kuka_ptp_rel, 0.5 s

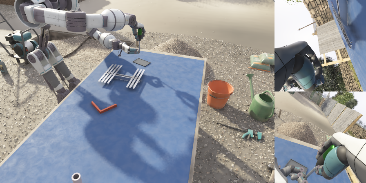R joints 117 22 -103 92 94 -31 0, 736 192 289, 7 18 -98, 34 92 19, 20, tips 21 38 153, 34 76 155, 8 79 154. L joints 28 38 -29 112 -52 -16 13, 744 193 162, 96 27 -9, -28 92 -28, 0, tips 24 -49 134, 28 -64 135, 9 -55 84. Torso joints 489. Base. Camera 1231 -1426 968, -24 77 -59, 95 31 2

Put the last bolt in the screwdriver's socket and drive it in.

R: PTP_REL {A1 3.46, A2 -1.13, A3 -3.61, A4 5.66, A5 -28.41, A6 -4.11, A7 41.43}
R: GRIP(4.9)
L: PTP_REL {A1 0.22, A2 0.19, A3 -0.11, A4 0.18, A5 0.22, A6 -0.19, A7 -0.07}
L: GRIP(0.4)
SET_torso({t1 -1.2})
